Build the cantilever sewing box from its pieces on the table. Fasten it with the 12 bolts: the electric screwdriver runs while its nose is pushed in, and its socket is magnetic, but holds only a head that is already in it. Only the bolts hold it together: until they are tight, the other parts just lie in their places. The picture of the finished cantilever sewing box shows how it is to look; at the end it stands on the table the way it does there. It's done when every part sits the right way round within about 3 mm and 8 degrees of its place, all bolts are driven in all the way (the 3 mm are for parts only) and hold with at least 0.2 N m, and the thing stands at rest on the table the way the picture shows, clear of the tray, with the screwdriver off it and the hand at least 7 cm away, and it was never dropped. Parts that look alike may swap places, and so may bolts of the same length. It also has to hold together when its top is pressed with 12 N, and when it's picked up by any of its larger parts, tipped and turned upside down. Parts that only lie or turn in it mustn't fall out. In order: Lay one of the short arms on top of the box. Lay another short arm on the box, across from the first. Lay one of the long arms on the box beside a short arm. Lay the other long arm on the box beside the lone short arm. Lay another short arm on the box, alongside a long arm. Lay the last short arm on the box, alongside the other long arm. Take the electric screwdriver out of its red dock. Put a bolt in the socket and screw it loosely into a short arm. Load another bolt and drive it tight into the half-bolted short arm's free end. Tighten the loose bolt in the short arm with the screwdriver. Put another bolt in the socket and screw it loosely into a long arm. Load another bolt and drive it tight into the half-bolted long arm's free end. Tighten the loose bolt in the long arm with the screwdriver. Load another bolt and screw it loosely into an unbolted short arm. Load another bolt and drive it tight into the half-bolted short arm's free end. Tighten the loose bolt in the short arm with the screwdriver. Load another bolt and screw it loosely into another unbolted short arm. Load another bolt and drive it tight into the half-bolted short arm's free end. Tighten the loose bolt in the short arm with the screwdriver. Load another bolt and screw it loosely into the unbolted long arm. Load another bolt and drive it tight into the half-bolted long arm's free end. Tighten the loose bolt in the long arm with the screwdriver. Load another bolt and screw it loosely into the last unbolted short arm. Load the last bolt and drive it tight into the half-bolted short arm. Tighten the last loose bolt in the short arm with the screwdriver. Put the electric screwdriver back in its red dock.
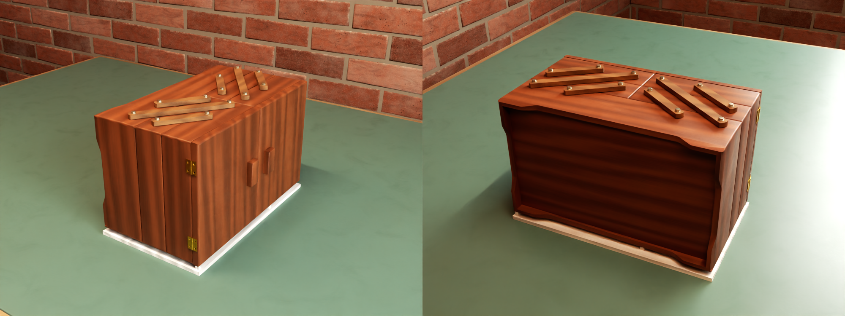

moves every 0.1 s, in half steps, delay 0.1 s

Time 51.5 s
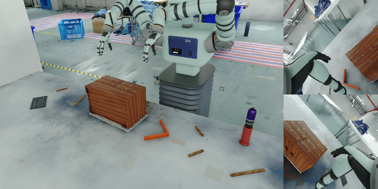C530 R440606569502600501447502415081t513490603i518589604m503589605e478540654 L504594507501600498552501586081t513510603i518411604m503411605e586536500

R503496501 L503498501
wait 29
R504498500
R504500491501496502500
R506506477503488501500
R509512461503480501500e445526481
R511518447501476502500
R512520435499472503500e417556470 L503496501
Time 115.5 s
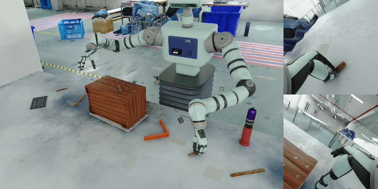C530 R415623545505593463444472422081t513490603i518589604m503590605e447619643 L554687434484598506461488591002t512472604i514450606m505463562e622632485

L499498512
L498498510499500498500
L499498507496500497500t500498500i500503500
L500498504487498493500t501495500i501506500
L501498502479496490500
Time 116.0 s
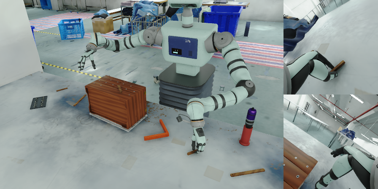C530 R415623545505593463444472422081t513490603i518589604m503590605e447619643 L553687437486599504461491591001t512471604i513451606m505463562e621633486

L501498502483498493500t500495500i501506499
Lt500498499
Lt501493497i501508497m500500499
Lt501489495i502512495m500500497
L503496501
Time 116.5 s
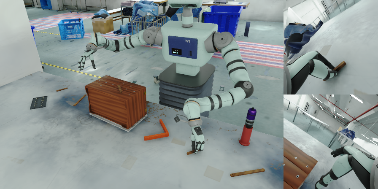C530 R415623545505593463444472422081t513490603i518589604m503590605e447619643 L553687436490599494459501591000t513469604i514455606m505463562e620634486

L501492502t501489496m500500497
L501488502m500500497
L502486499
L502488499m500500497
hold
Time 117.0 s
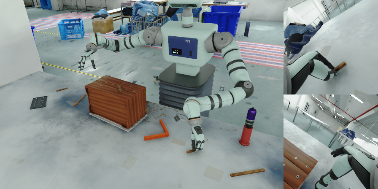C530 R415623545505593463444472422081t513490603i518589604m503590605e447619643 L553685436490599494459501591000t512469604i514455605m505463557e621633486

Lt502489497m500500498
Lm500500498
Lm500500498
hold
Lm500499498
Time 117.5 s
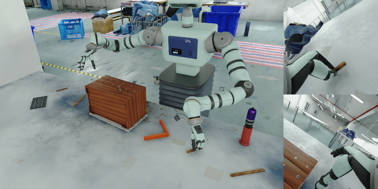C530 R415623545505593463444472422081t513490603i518589604m503590605e447619643 L553685436490599494459501591000t513468604i514455605m505463553e621633486

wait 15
Lt502489496
hold
hold
L503494501
L502488504i502511496
L498476505500502500500
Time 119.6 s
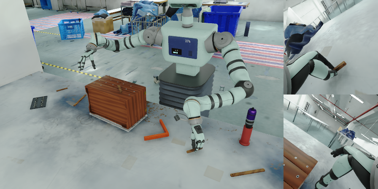C530 R415623545505593463444472422081t513490603i518589604m503590605e447619643 L553684436490599494459501591000t513468604i514455605m505462553e621633486

L490456507500504500500e496484488
L477440512500506500500
L461432520500506500500
L448430526500508500500
L443432529500508500500
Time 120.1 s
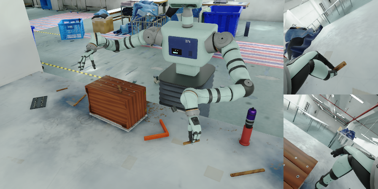C530 R415623545505593463444472422081t513490603i518589604m503590605e447619643 L546670440489599494464501593000t513468604i514455606m505462552e616629483

L442436532500508500500e447480489
L440436533500510500500
L440436533502510499500
L440436533501508497500
L440438533499508498500
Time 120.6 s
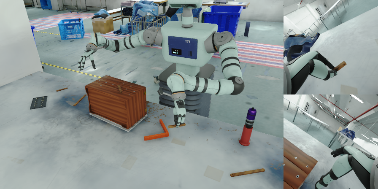C530 R415623545505593463444472422081t513490603i518589604m503590605e447619643 L529653449490599496472501596000t513468604i514455606m505462552e600623481

L439440534500510500500
L437442535501510502500
L439442534500508500500
L439444534500508500500
L438448532500508500500
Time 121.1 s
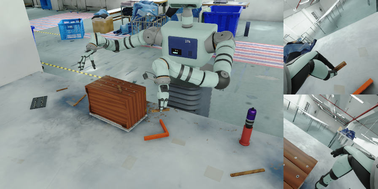C530 R415623545505593463444472422081t513490603i518589604m503590605e447619643 L511637458491600497480501598000t513468604i514455606m505462552e582614483

L447452527500508500500
L464464523499506503500
L482476514499504503500
L496488505
Lt502490496
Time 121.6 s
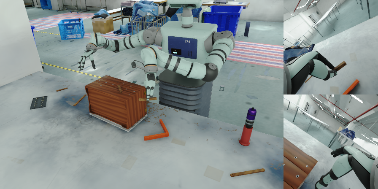C530 R415623545505593463444472422081t513490603i518589604m503590605e447619643 L499628463490599497486502599000t513468604i514455606m505462552e573608485

hold
L504496503
hold
hold
B498494500
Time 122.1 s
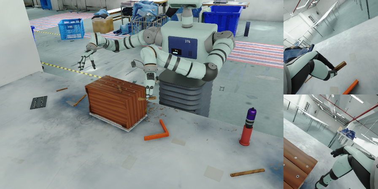C530 R415623545505593463444472422081t513490603i518589604m503590605e447619643 L499628463490599497486502599000t513468604i514455606m505462552e573608485

B494484500
B490473501
B486462501
B483453501
B480447501
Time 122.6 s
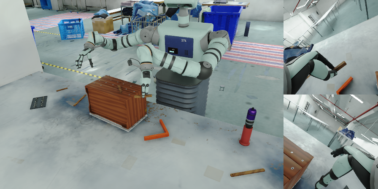C530 R406623555505593463444472422081t513490603i518589604m503590605e436620657 L491628474490599497486501599000t513468604i514455606m505462552e562608499

B479443501
B479442502
B479443502
Lt503489497 B481447501
B483454501
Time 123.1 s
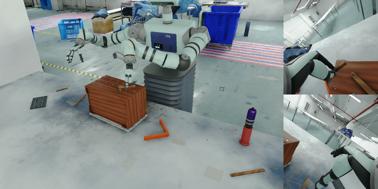C530 R385623581506593463444472422081t513490603i518589604m503590605e414619682 L470628501490599497485502599000t513468604i514455606m505462552e543608525

B486463501
B490473500
B495485500
hold
hold
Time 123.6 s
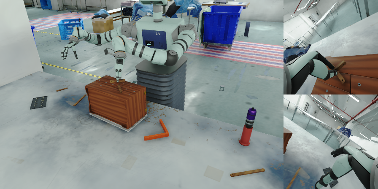C530 R375623594506593463444472422081t513490603i518589604m503590605e406619692 L460628513490599497485502599000t514468604i514455606m505462552e535609535

Lt501489496
hold
hold
hold
Lt502490496
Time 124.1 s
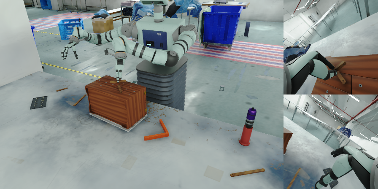C530 R375623593506593463444472422081t513490603i518589604m503590605e406620692 L460628513490599497485502599000t513468604i514455606m505462552e534608535

hold
hold
hold
hold
hold
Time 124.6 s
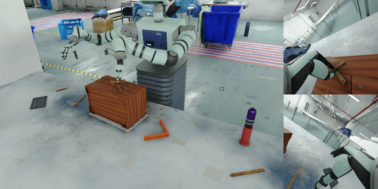C530 R375623593506593463444472422081t513490603i518589604m503590605e406619692 L460628512490599497485502599000t514468604i514455606m505462552e534608535

hold
hold
hold
L497496504
L487496509500502500500
L470496517500504500500
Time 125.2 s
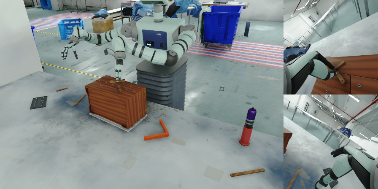C530 R375623593506593463444472422081t513490603i518589604m503590605e406619692 L459628513490599497485501599000t514468604i514455606m505462552e533608536

L453496526500506500500
L444502530500508500500
L445508529498508501500
L458514523498508501500
L472518516
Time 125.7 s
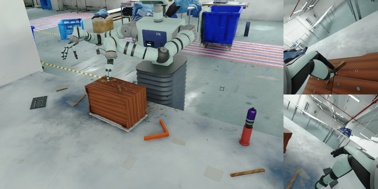C530 R375623593506593463444472422081t513490603i518589604m503590605e406619692 L444631520491600498492502600000t514468604i514455606m505462552e522605544

L487518509501502502500
L498512505501502502500
L504506500
hold
hold
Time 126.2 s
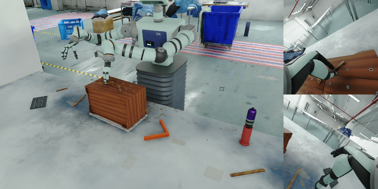C530 R375623593506593463444472422081t513490603i518589604m503590605e406619692 L442634521490600498493501600000t514468604i514455606m505462552e520606545

L504496503
hold
hold
hold
hold
Lt501490497
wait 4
